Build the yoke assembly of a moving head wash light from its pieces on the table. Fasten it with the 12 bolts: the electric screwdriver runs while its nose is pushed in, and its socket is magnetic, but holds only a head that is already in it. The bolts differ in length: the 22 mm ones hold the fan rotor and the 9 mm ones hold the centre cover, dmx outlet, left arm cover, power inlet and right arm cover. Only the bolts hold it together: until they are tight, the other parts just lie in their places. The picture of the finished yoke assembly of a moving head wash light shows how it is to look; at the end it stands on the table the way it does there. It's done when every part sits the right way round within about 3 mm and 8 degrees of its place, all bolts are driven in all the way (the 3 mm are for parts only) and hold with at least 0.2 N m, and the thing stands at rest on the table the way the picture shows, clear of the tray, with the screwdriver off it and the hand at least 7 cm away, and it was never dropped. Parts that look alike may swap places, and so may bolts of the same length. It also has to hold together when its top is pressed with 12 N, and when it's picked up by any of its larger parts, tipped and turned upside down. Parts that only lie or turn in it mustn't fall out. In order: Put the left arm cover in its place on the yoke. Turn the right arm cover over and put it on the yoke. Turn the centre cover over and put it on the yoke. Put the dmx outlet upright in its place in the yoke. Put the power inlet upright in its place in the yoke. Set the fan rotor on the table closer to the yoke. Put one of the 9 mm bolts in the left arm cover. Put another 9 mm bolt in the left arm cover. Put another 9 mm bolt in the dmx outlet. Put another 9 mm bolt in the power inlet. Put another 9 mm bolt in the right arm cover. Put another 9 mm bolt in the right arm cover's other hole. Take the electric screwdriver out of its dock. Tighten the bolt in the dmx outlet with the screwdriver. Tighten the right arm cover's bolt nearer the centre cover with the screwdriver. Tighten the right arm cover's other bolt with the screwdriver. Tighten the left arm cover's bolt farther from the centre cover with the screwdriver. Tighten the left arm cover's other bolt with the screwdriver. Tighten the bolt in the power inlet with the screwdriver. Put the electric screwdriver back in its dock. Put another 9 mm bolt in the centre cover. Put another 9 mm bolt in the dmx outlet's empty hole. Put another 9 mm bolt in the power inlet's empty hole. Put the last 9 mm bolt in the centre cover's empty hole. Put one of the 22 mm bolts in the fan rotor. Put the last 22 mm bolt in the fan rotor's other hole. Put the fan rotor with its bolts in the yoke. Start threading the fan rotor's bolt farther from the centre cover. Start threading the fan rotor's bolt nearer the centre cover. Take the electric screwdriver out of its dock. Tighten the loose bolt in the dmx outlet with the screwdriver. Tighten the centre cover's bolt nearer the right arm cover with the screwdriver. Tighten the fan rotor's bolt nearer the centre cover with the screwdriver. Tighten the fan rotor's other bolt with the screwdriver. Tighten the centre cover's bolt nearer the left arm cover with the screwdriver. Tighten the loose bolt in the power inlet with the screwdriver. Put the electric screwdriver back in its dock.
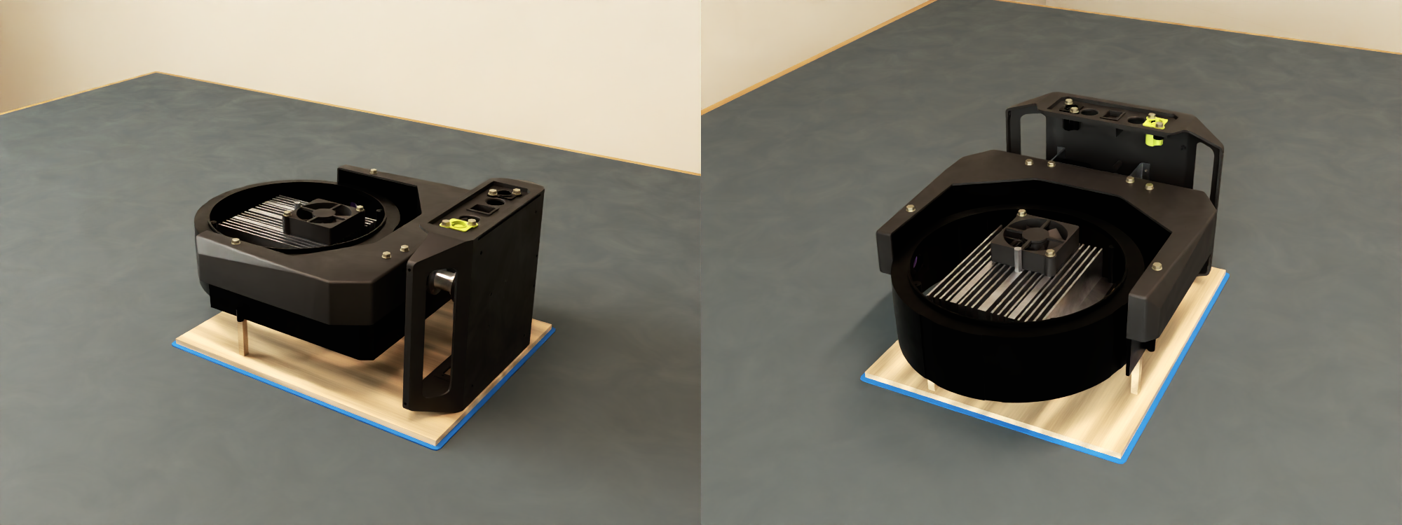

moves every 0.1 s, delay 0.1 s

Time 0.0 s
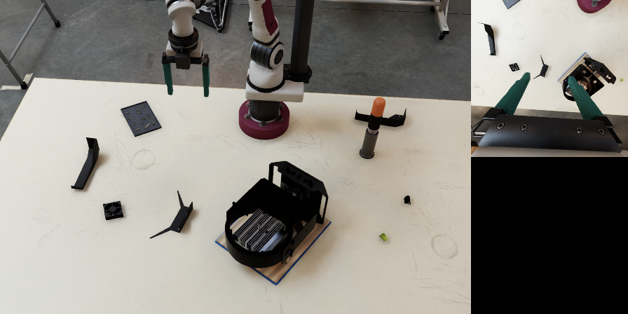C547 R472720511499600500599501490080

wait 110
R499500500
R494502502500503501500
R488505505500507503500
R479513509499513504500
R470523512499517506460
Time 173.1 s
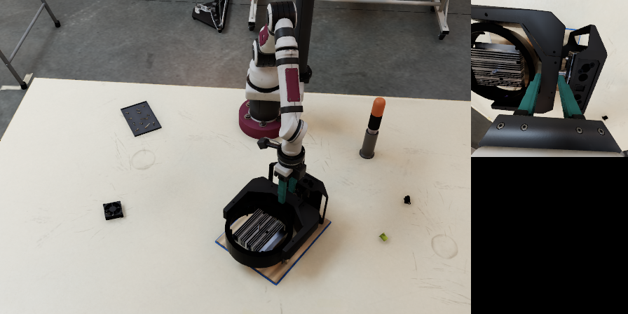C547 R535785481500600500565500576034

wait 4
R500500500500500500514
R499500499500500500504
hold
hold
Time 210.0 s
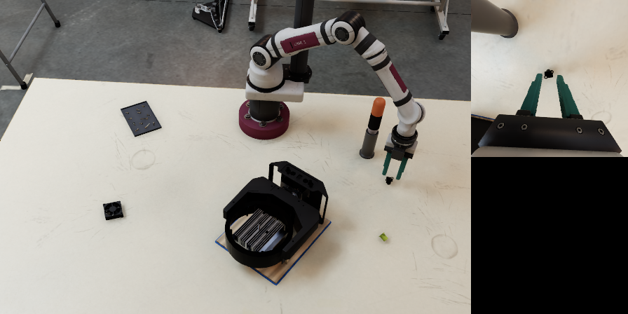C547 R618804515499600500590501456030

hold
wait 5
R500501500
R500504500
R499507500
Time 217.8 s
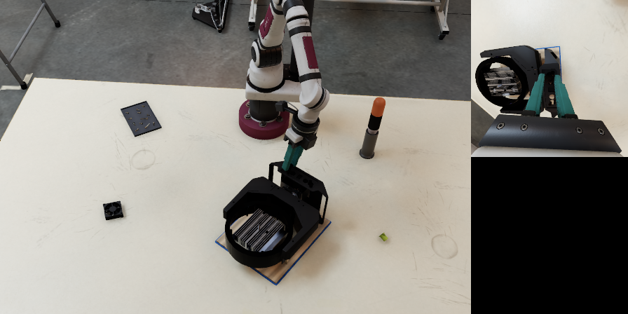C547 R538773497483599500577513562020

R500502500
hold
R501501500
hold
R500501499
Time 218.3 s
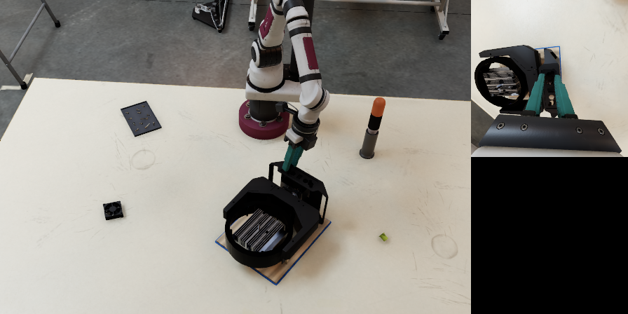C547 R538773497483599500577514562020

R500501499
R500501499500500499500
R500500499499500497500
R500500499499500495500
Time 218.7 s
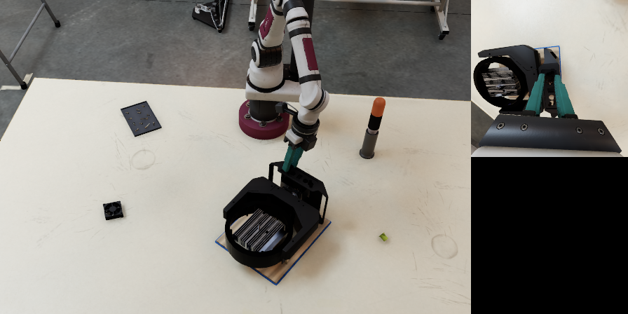C547 R538774497483599500578513562020

R499500499499500494500
R499500500500500494500
R499500500500500496500
R499500500500500497500
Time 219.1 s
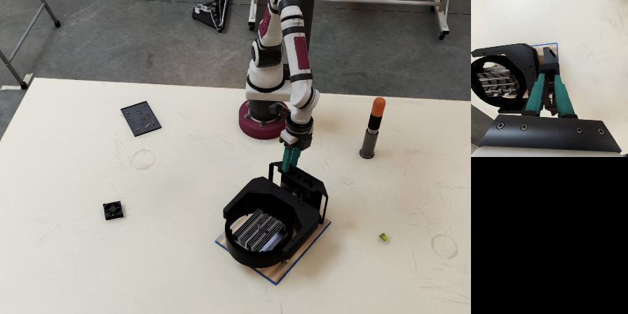C547 R538774497493600500579506562020

hold
hold
hold
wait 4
R499500500500500499500
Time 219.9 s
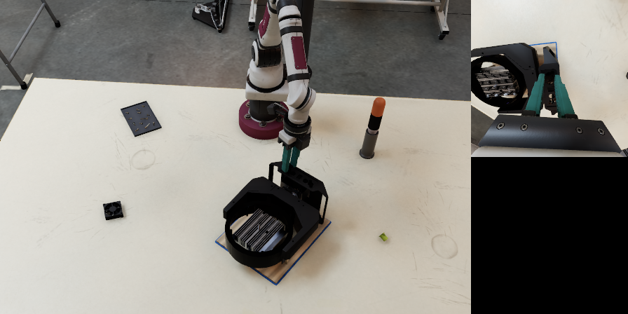C547 R538774497495600500579504562020

R499501500499500498500
R499501500499500497500
R499501500500500497500
R499500500500500497500
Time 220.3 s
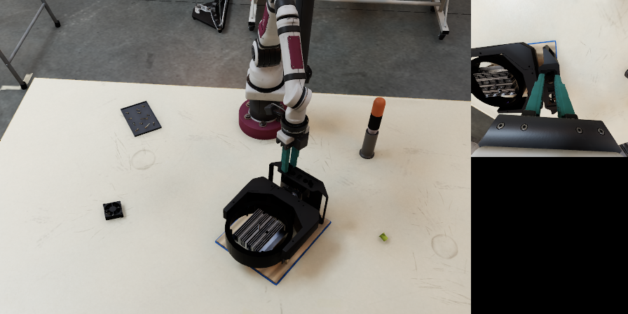C547 R538774497499600499579502562020

R499500500500500498500
R499501500500500498500
R499502500
R499503500
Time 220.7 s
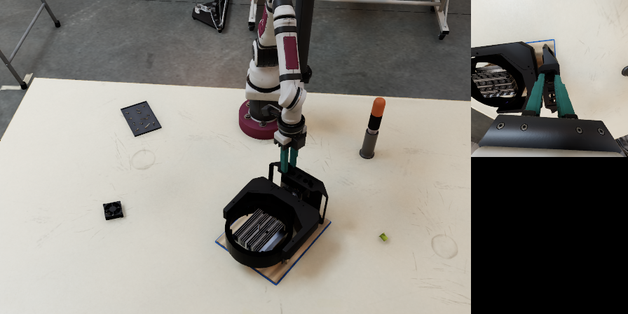C547 R537774497503600499579498562020

R500504500500500501500
hold
R500501500500500501500
hold
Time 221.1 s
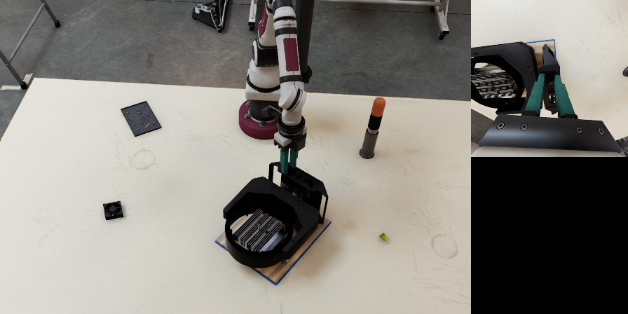C547 R537775497503600499579498562020

hold
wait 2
R500501500500500500515
hold
R500500500500500500505
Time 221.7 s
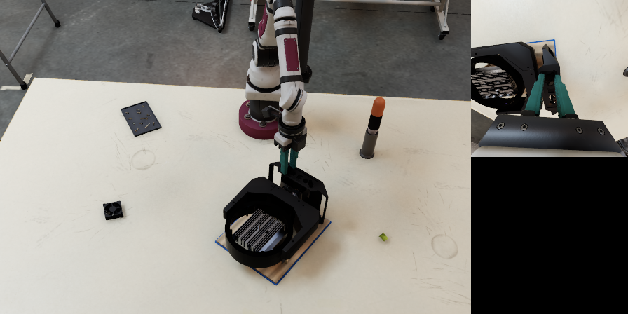C547 R537775497502600499579499562028

hold
hold
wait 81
R499495500
R499487500
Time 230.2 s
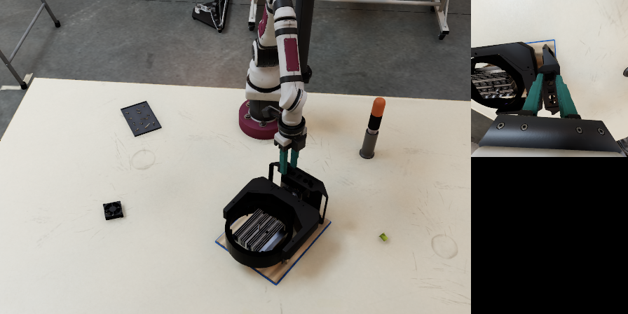C547 R537775497502600499579499562026

R501481498
R504478497
R515482490498500499500
R530490481496500498481
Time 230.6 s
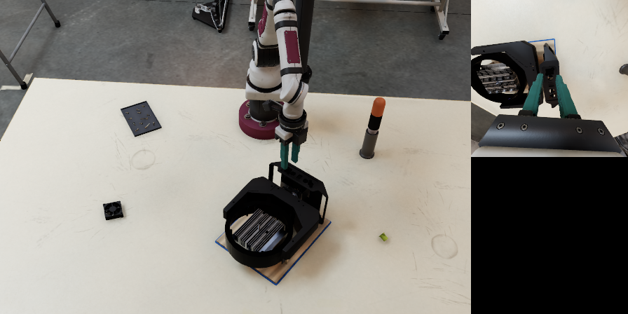C547 R538768496502600499579499562026

R541497474496501497500
R546503473496501497500
R548508474496501497500
R549512474496502496500
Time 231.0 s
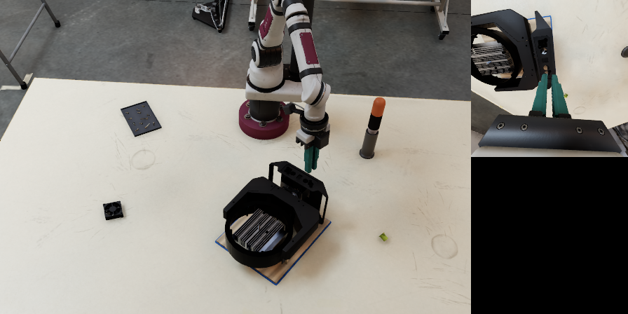C547 R553766487505600494579500561004

R548517475496502496500
R546521476496502497500
R544525476496502498500
R543527476496503498500
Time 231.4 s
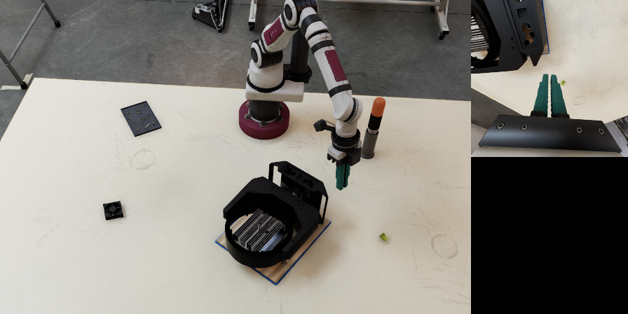C547 R573773477507599489581500559004

R541529477496502497500
R541531478496502497500
R540533479495502496500
R540533479494502496500
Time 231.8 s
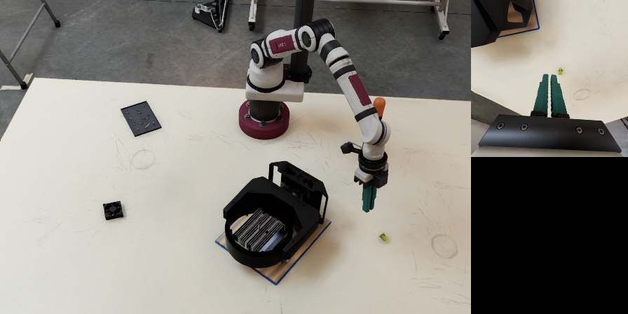C547 R591785468508599485583501556004

R535532482495501496500
R527530487496500496500
R517526493496500496500
R508521497
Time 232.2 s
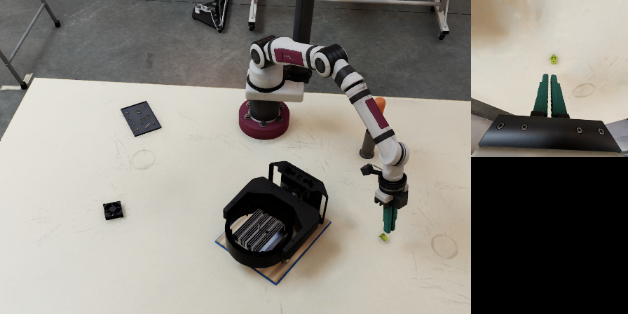C547 R605798461512597480584501554004

R502514499499500499500
hold
R500502499
hold
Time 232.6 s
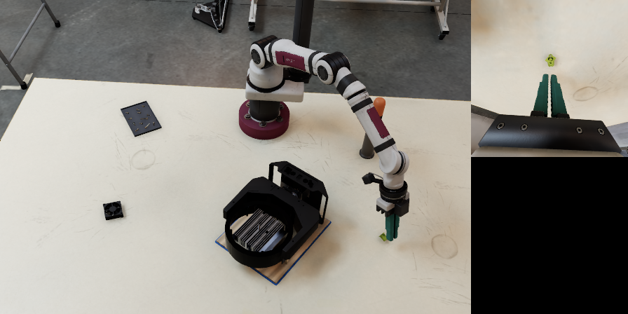C547 R607804460514597478584500554004

hold
hold
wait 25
R500502500
R500508500
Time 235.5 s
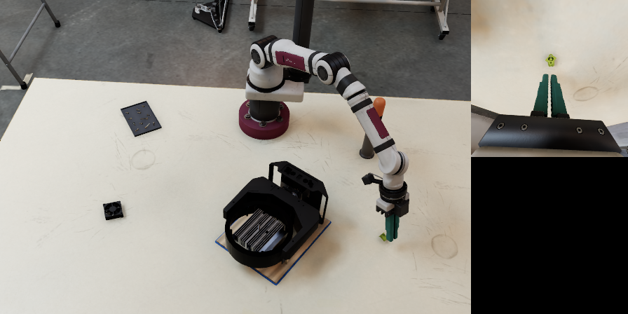C547 R607804460514596478584500554004

R500513500
R500515500
R500513501
R498508504
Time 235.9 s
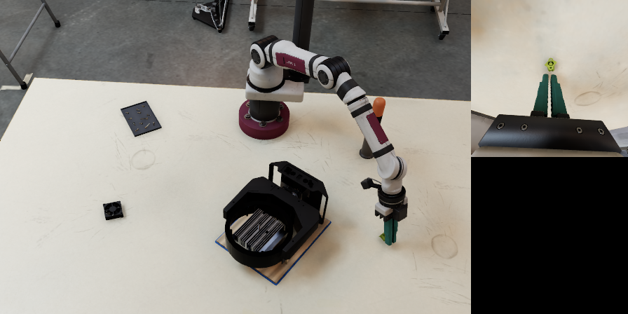C547 R607809460514596478584500554004

R495504507
R493501509
R493500510
R493500511
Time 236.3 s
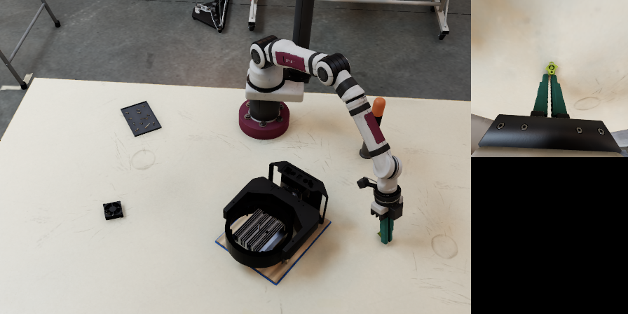C547 R605811463514596478584500554004

R492500511
R492501512
R493501511
R493500511
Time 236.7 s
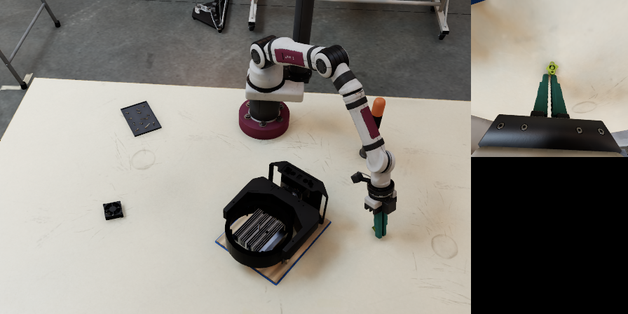C547 R602811468514596477584500554004

R493500511
R492500511
R492500512
R493500512
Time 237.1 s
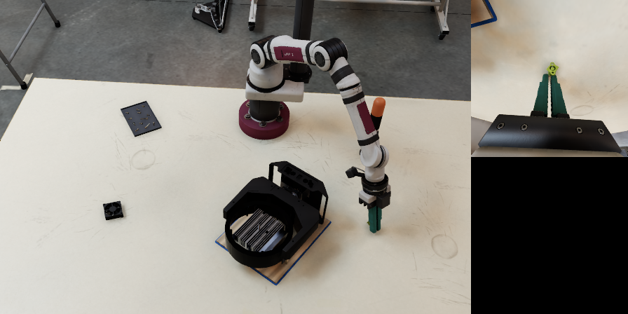C547 R599811473514596477584500554004

R494500511
R494500509
R495497506
R498491503
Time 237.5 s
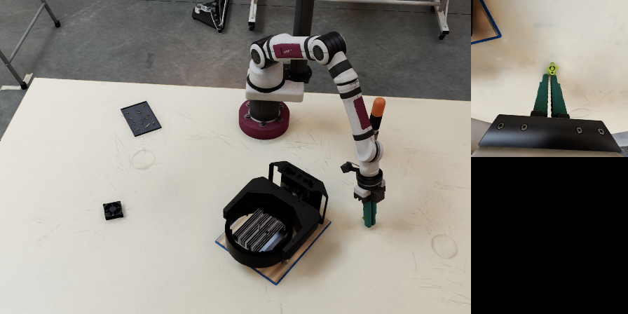C547 R596811477514596478584500554004

R500485501
R499484501
R499486501
R499492501
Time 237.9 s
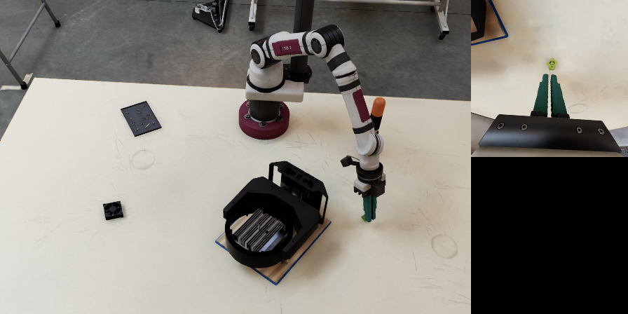C547 R595805477514596478584500554004

hold
hold
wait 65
R500498500500501500500
R500493500500503500500
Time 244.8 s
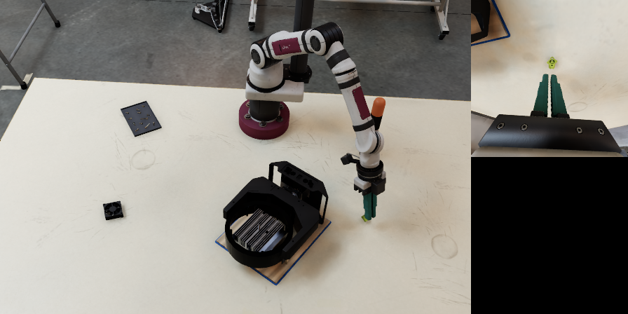C547 R595804478514596478584500554004

R499490499500510500500
R497492497501523500500
R496496495500532500500
R496501495500531500500
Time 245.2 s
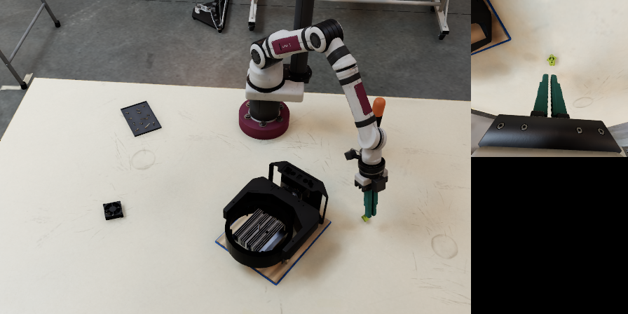C547 R595801477510597476592500539004

R496505496500524500500
R498510499500513500500
R500511500
R500507500
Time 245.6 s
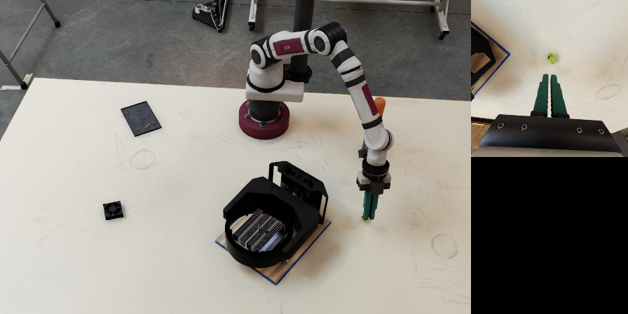C547 R594802475501597474600500505004

R500502500
hold
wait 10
R500502500
R500507500
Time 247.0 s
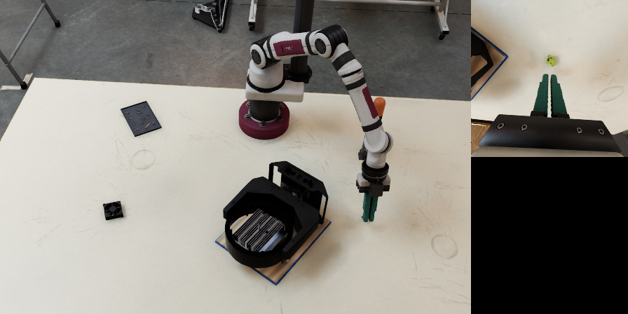C547 R594804475502596474600500505004

R500513500
R500515500
R500513501
R500509504
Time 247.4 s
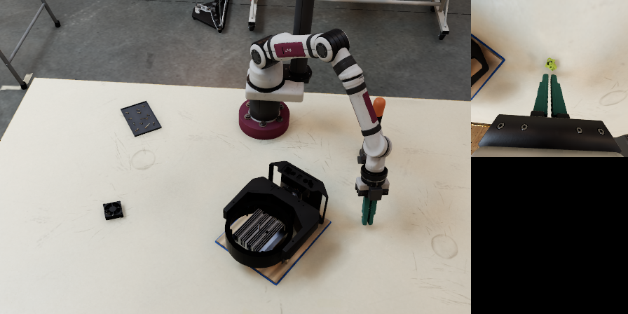C547 R594809475501597474600500505004

R500505507
R499501510
R499500512
R499501513
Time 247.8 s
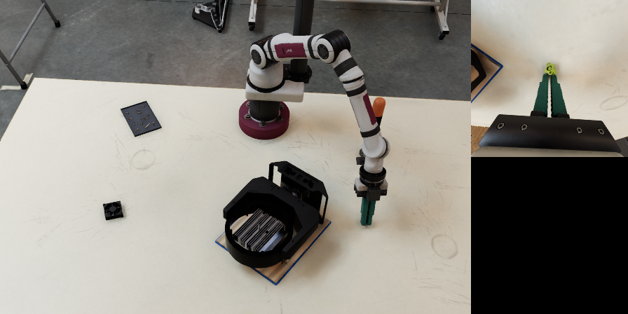C547 R594811477502596474600500505004

R499501513
R499500514
R499500514
R499500513
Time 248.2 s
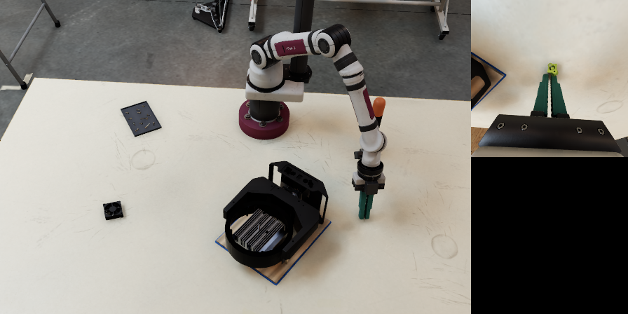C547 R593811483502596473600500505004

R499500513
R499501514
R499501514
R499500513
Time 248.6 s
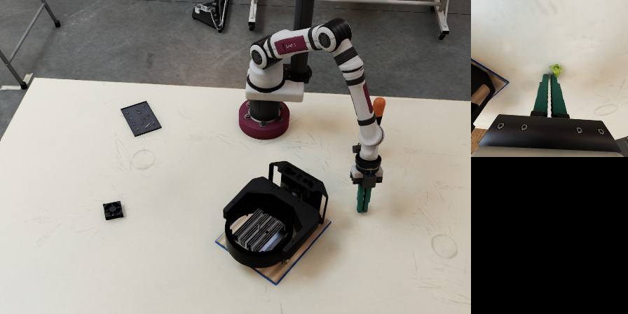C547 R593811489502596474600500505004

R499501513
R500500511
R500497508
R500491504
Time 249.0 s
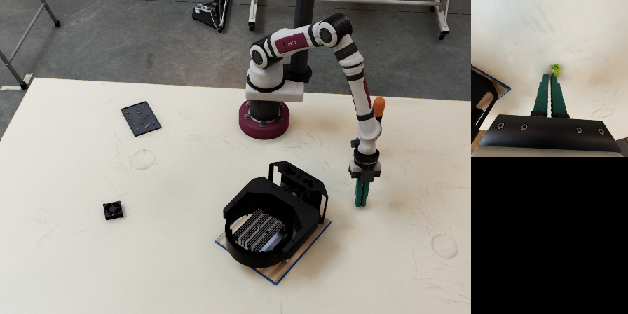C547 R592811493502596474600500505004

R500486502
R500484501
R499486502
R500491501
